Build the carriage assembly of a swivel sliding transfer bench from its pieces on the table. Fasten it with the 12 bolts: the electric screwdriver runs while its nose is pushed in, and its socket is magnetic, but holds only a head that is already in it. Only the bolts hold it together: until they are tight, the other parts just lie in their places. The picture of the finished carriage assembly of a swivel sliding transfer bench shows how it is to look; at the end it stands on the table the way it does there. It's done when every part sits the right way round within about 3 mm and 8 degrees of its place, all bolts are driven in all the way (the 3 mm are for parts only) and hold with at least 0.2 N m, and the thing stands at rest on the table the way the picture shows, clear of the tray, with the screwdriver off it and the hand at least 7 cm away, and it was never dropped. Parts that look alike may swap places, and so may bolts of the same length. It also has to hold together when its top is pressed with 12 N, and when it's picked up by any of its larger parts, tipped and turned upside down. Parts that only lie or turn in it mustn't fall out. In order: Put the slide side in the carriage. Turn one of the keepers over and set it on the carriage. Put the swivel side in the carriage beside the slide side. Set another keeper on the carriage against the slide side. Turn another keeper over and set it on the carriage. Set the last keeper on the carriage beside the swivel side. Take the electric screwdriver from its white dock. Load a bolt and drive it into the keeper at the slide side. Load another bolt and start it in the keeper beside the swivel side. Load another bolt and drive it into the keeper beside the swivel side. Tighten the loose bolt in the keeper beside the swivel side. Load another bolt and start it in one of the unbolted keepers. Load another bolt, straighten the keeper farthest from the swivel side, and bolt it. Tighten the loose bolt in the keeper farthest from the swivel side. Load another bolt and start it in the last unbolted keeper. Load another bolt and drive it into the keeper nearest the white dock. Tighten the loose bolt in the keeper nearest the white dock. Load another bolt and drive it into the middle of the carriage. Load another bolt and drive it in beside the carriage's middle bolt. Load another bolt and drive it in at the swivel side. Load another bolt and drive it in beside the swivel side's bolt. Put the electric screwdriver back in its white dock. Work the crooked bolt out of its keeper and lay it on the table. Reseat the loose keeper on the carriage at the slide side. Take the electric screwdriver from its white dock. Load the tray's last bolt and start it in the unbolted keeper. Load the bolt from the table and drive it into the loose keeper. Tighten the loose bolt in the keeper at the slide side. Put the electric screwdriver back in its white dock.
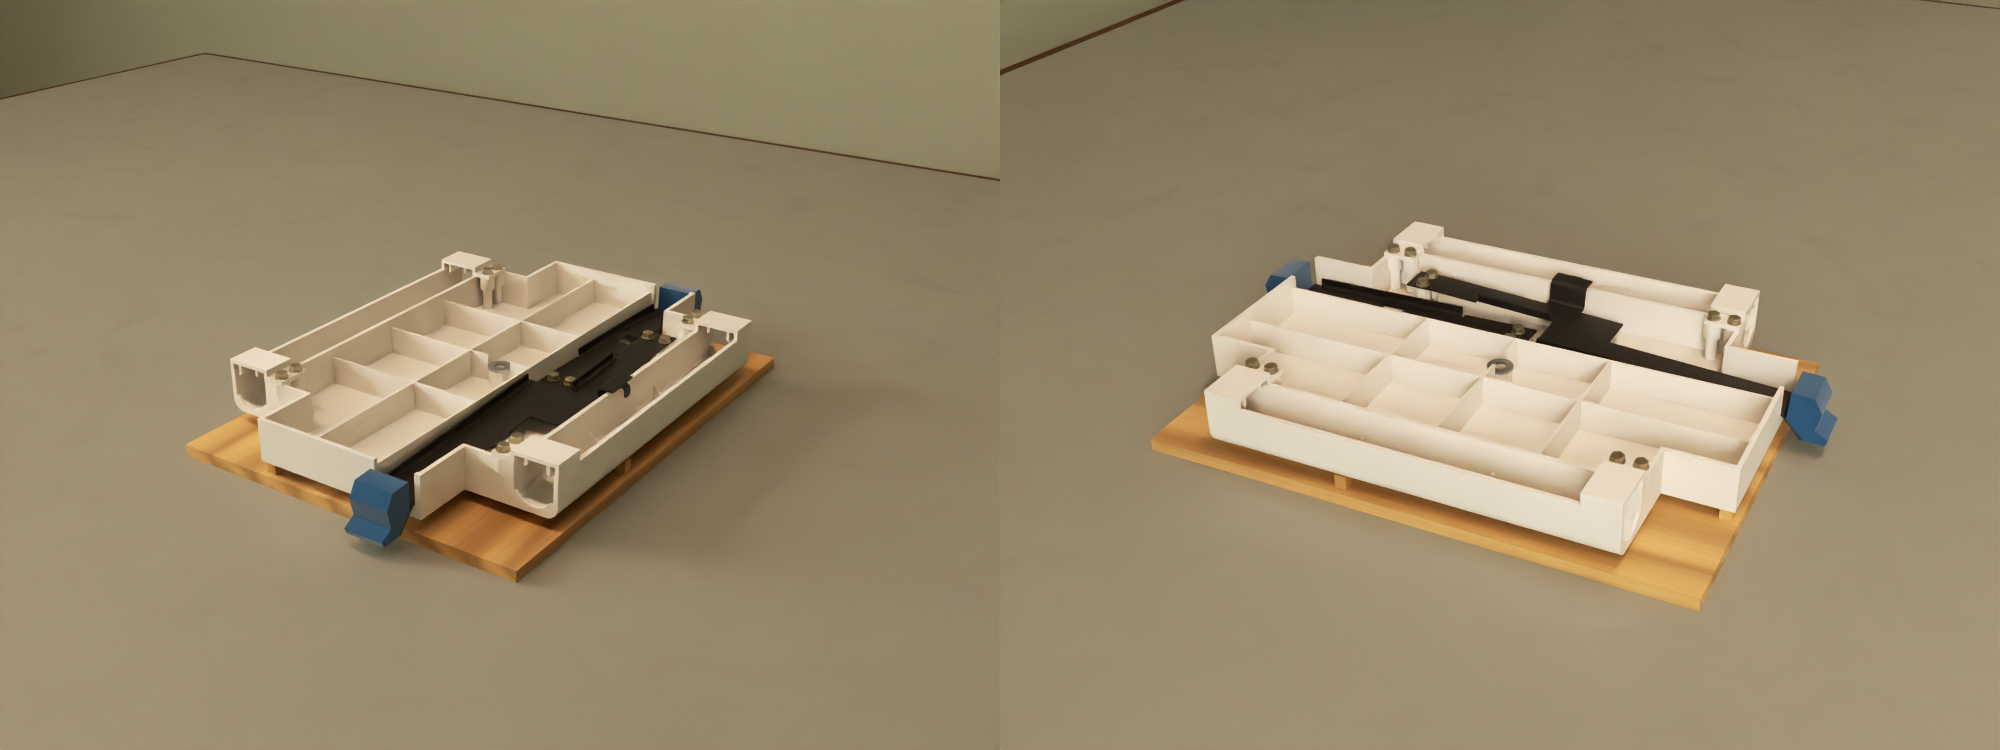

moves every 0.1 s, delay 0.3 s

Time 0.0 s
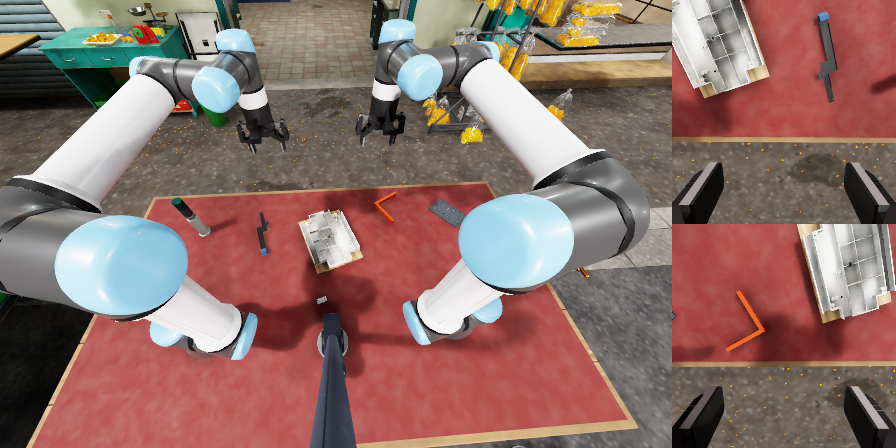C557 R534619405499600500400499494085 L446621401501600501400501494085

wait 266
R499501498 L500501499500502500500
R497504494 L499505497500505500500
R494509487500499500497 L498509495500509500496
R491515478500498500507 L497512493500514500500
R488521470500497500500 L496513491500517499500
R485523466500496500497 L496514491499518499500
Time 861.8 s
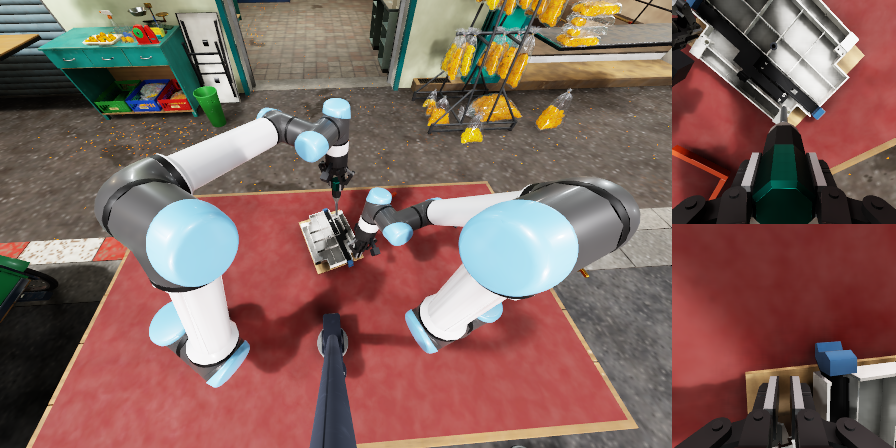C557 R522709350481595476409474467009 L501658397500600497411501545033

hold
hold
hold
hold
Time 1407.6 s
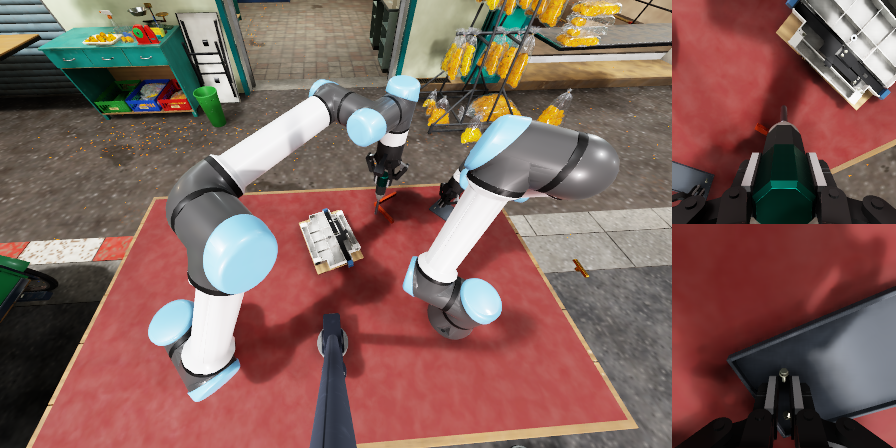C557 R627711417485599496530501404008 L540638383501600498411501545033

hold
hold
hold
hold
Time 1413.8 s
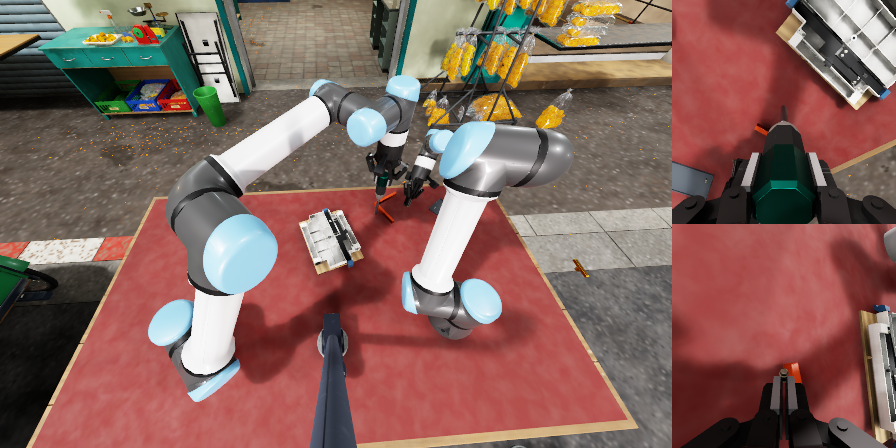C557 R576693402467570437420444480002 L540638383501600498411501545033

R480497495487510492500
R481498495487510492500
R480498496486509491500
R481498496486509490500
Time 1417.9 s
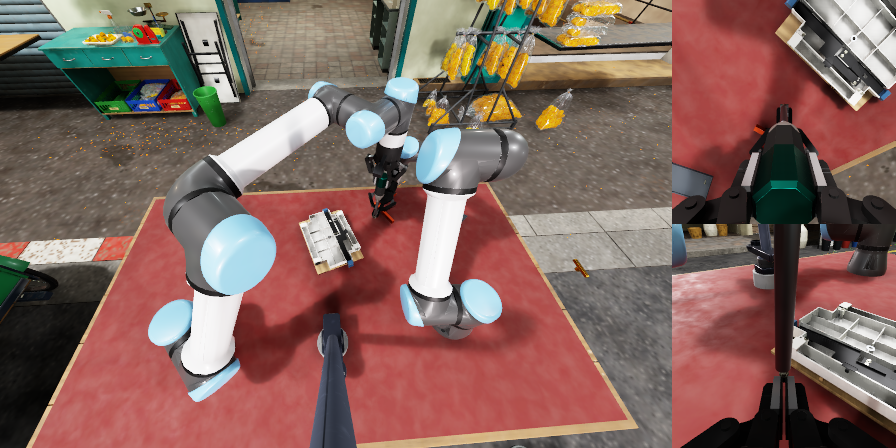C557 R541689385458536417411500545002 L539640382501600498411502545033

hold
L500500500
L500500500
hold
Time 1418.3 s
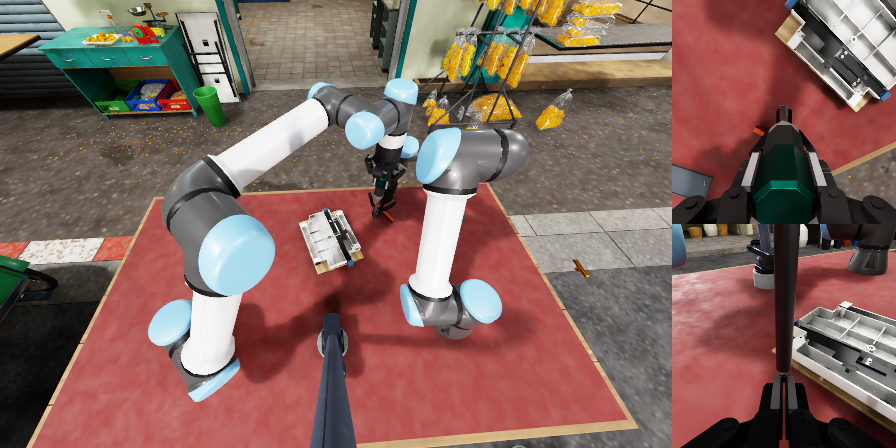C557 R541689385458536417411500545002 L539640382501600498411501545033

L500500500
hold
L500500500
hold
L500500500
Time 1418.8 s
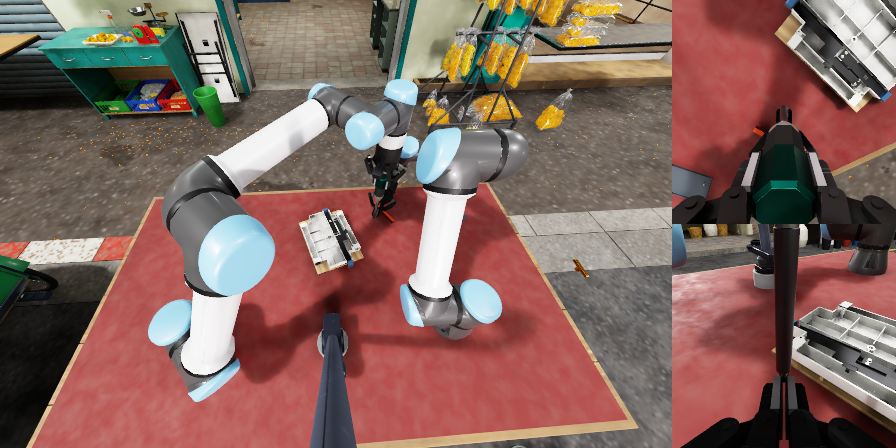C557 R541689385458536417411500545002 L539640382501600498411501545033

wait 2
L499500500
hold
L500500500
L500500500500495500500
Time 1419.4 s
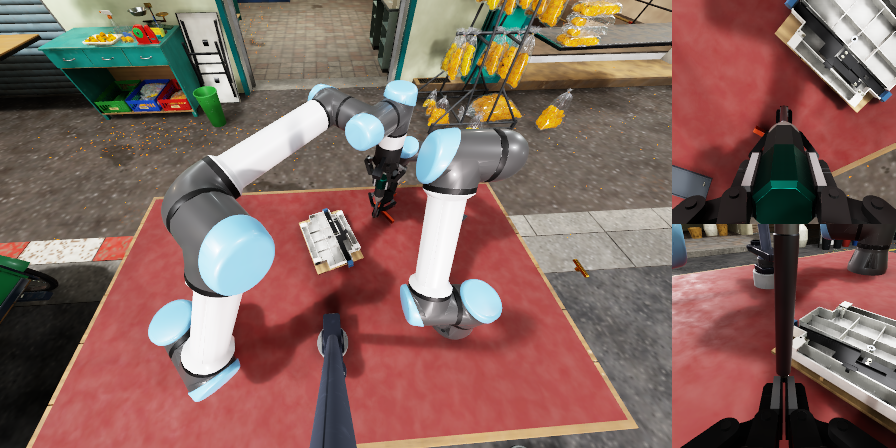C557 R541689385458536417411500545002 L539641382501600498411501545033

L500500500500488500500
L500500500500483500500
L500500500500481500500
L500500500500482500500
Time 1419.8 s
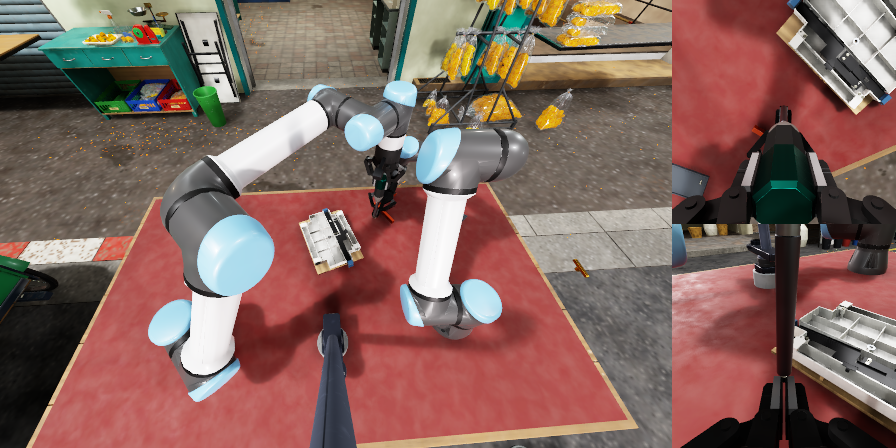C557 R541689385458536417411500545002 L539641382501600498407502537033

L500500500500482500500
L500500500500482500500
L500500500500482500500
L500500500500491500500
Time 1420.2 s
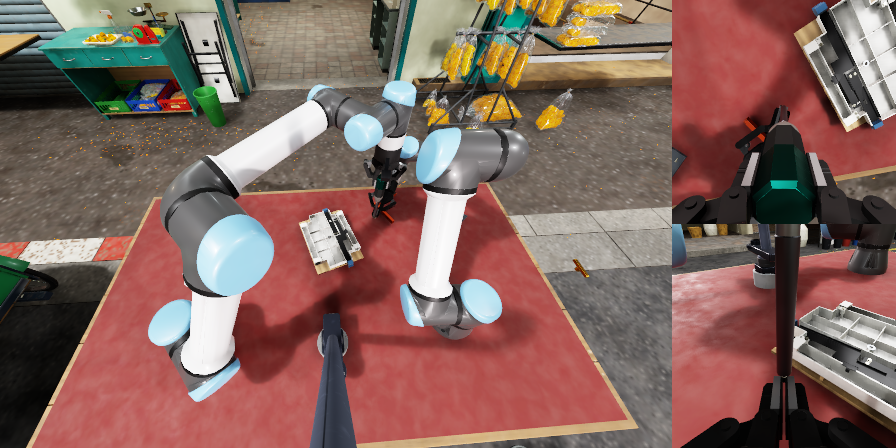C557 R541689385458536417411500545002 L539641382501600498400502509033

L500499500500507500500
L500499500500516500500
L500500500500518500500
L500501500500518500500
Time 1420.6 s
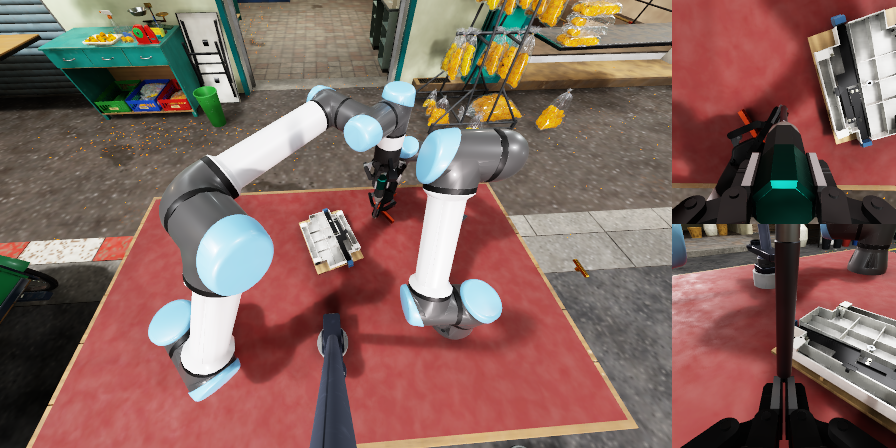C557 R541689385458536417411500545002 L539641382502600498400502503033

L500501500500519500500
L500500500500519500500
L500500500500518500500
L500500500500518500500
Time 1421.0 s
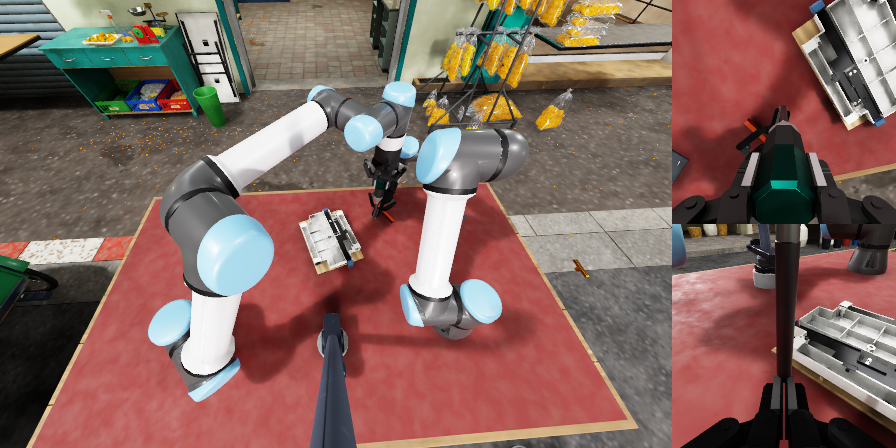C557 R541689385458536417411500545001 L539642382501600498405502531033

L500500500500518500500
L500500500500518500500
L500501500500518500500
L500500500500518500500
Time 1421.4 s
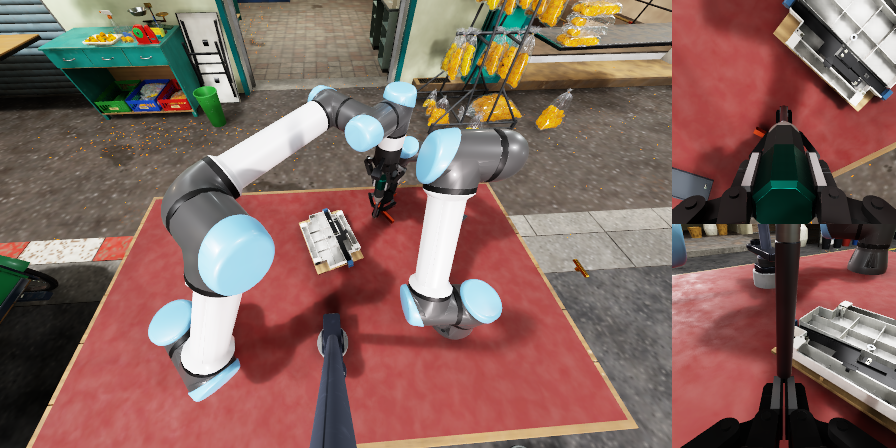C557 R541689385458536417411500545001 L539641382500600498417502555033

L500500500500518500500
L500500500500518500500
L500500500500518500500
L500500500500514500500
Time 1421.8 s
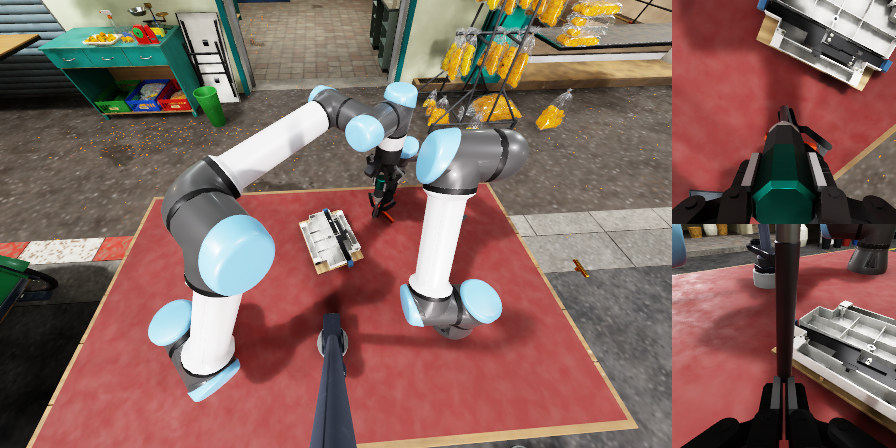C557 R541689385458536417411500545002 L539642382500600498433501574033

hold
L500499500
hold
hold
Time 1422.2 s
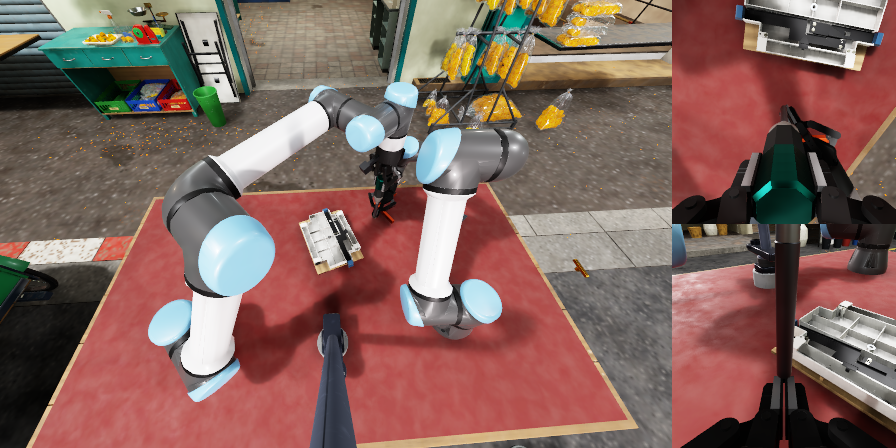C557 R541689385458536417411500545001 L539642382500600499448501586033

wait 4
L500499500
R500500500500500500514 L500498500
R500500500500500500506
hold
hold
L500498500
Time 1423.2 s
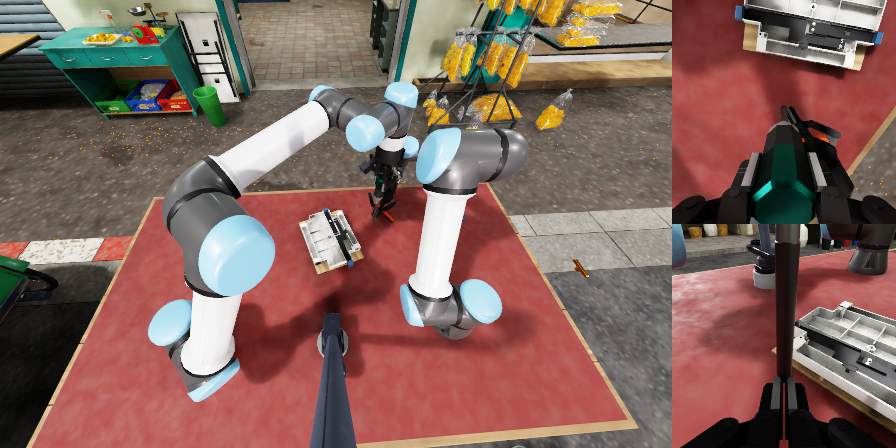C557 R541689385458536417411500545022 L539641382500600499448501585033

L499494499
R501500501 L497489496
R503500505 L494487489
R504500507 L492488485
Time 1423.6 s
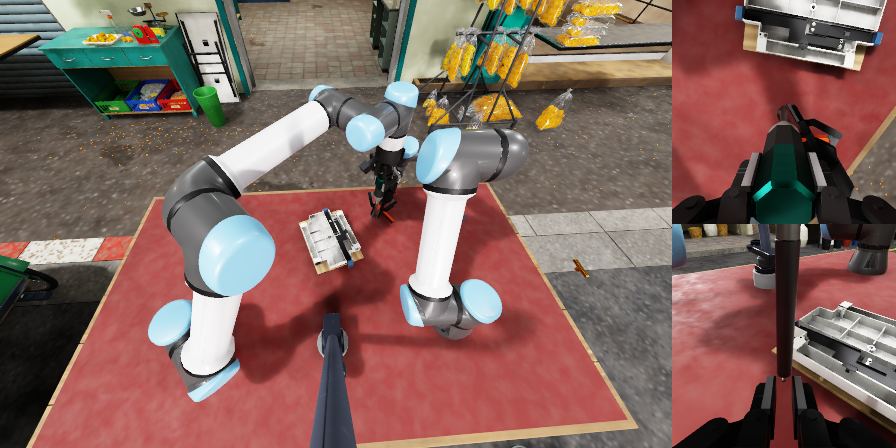C557 R541689385458536417411500545012 L538640382500600498448501585033

R503500505 L495492489
hold
hold
hold
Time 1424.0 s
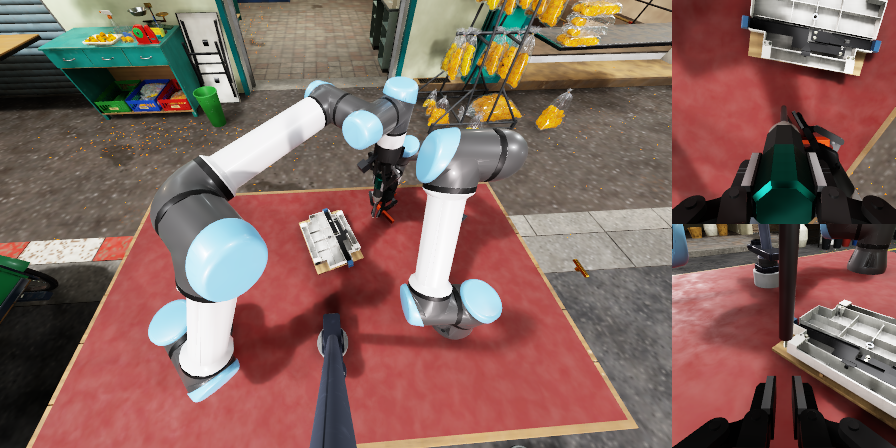C557 R542689387458536417411500545012 L536636378500600499448501585033

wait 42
R502500504 L497500501500499500500
R504500509 L492501503500497500500
R499501514502496500500 L483504507500493500500
R490501517504491500503 L474507510500489500500
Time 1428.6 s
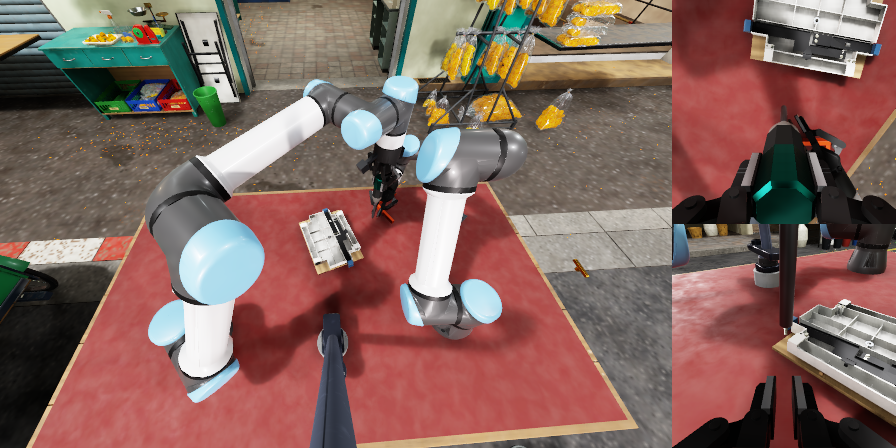C557 R542689387458536417411500545012 L536636377500600499448501585033

R480501516505486500500 L467510513500486500500
R473500513506483500495 L462512515500484500500
R470501510507482500500 L460512516500484500500
R471502508507483500496 L462510515500484501500
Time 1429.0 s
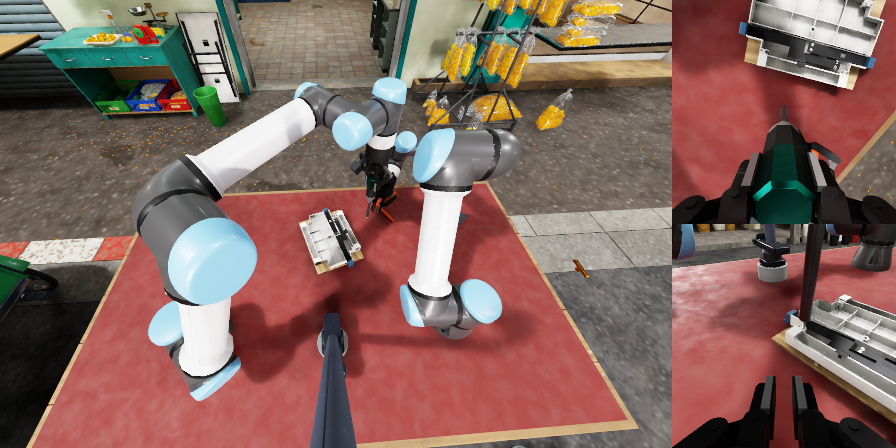C557 R539690395468540414406498534015 L525640382500600498435501576033

R469502508507483500500 L461510516500483501500
R470502509507483499500 L462511516500484500500
R470502510507483499500 L468514512500487500500
R471502509507484500500 L480519507500492501500
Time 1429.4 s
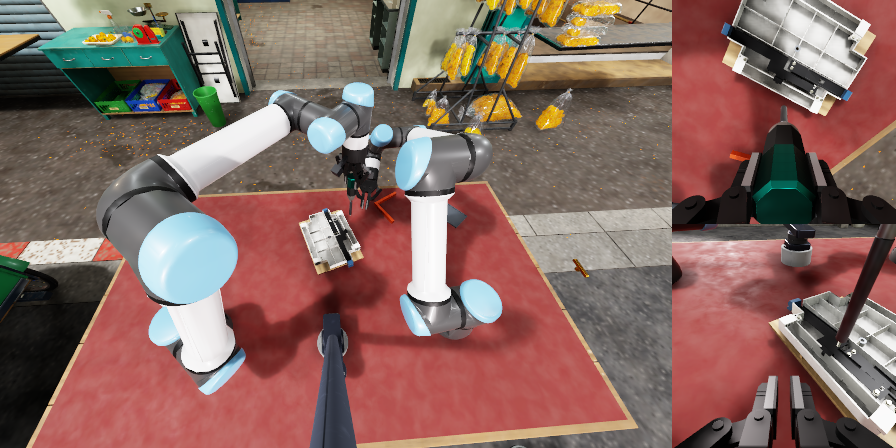C557 R526690399491550414400496508009 L508645389500600498418502557033

R470502509507483500500 L491520503500496501500
R470501510506483500500 L498516500
R472506509506485499500 L500509499
R478513507505488499500
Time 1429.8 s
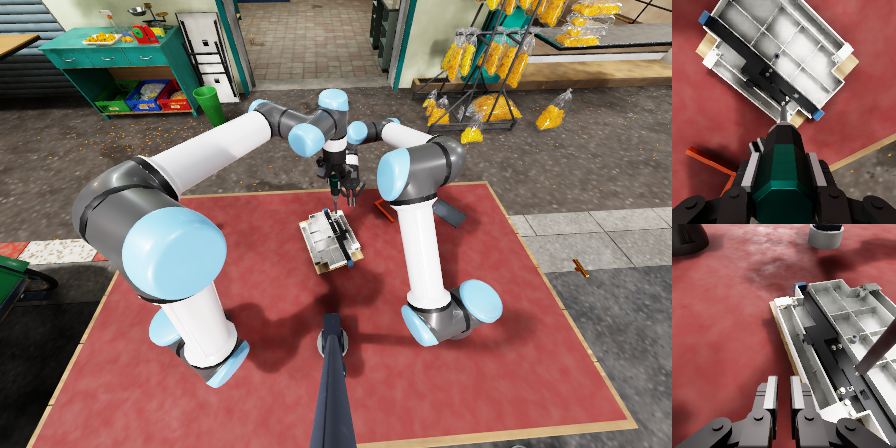C557 R513691403513559420402497482009 L498653393500600498411501545033

R485518505503491500500 L500499500
R495518503
R500512501
hold
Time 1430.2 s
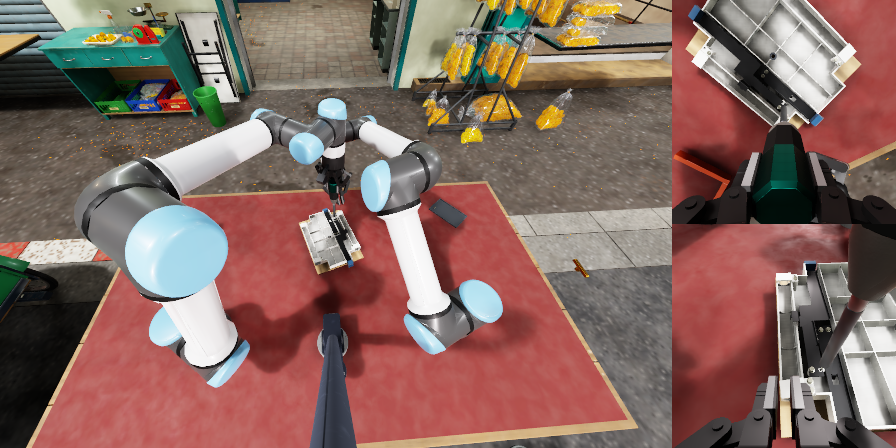C557 R503695406527564428407500464009 L498656393500600498411501545033

R500501500
R500500500
hold
hold
